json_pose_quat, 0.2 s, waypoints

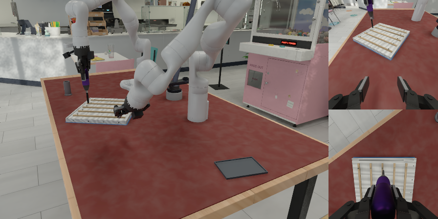R 514 -17 197, -1 -1 -100, -55 -83 1, 35. L 434 380 119, 0 -77 -64, -100 0 0, 60. Camera 730 1251 489, -44 -82 -36, -88 47 0
{"right": {"position": [0.514, -0.017, 0.197], "rotation": [0.004, 0.957, -0.289, -0.003], "gripper": 0.035}, "left": {"position": [0.434, 0.380, 0.119], "rotation": [0.299, 0.642, -0.639, 0.299], "gripper": 0.060}}

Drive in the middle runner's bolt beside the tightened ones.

{"right": {"position": [0.514, -0.018, 0.199], "rotation": [0.003, 0.957, -0.290, -0.003], "gripper": 0.000}}
